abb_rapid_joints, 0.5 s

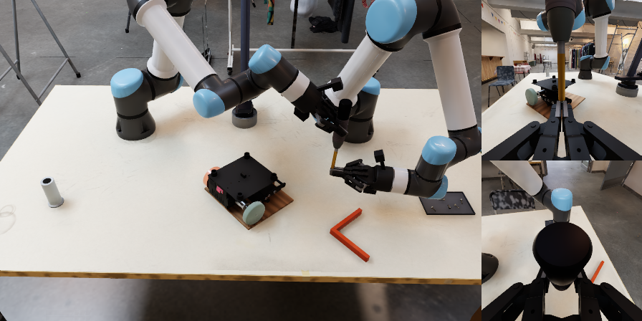R joints 43 23 94 162 62 -25, 433 261 294, 14 77 -63, 98 -18 0, 33. L joints -32 26 119 53 42 -2, 436 284 128, -17 -98 3, -99 17 0, 1. Camera 1334 13 937, -76 -2 -65, -2 100 0
T_ROB_R: MoveAbsJ [42.7,23.1,94.2,161.9,61.8,-25.4], vmax, fine, tool0;
T_ROB_R: g_MoveTo 32.9;
T_ROB_L: MoveAbsJ [-31.7,26.4,118.9,52.7,41.7,-1.9], vmax, fine, tool0;
T_ROB_L: g_MoveTo 1.5;

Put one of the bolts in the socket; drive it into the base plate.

T_ROB_R: MoveAbsJ [42.7,23.5,94.6,162.7,61.8,-25.5], vmax, fine, tool0;
T_ROB_R: g_MoveTo 23.2;
T_ROB_L: MoveAbsJ [-31.7,26.7,118.8,52.2,41.8,-2.4], vmax, fine, tool0;
T_ROB_L: g_MoveTo 0.0;
